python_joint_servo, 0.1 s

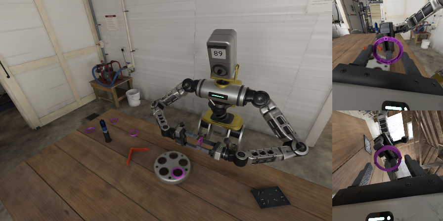R joints 30 50 -53 112 144 -40 3, 361 -23 180, 0 100 1, 8 -1 100, 82. L joints 33 49 -57 112 145 -38 73, 361 11 180, 0 -100 0, -96 0 -26, 73. Torso joints 373. Base. Camera 1012 260 854, -68 -50 -54, -55 83 -7
right.servo_j([0.520, 0.872, -0.929, 1.947, 2.518, -0.703, 0.050])
right.gripper.move(0.082)
left.servo_j([0.570, 0.858, -0.996, 1.948, 2.526, -0.661, 1.272])
left.gripper.move(0.073)
torso.move(0.373)
base.move(0.000, 0.000, 0.000)

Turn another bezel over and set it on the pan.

right.servo_j([0.534, 0.841, -0.948, 1.946, 2.494, -0.678, 0.066])
right.gripper.move(0.081)
left.gripper.move(0.069)
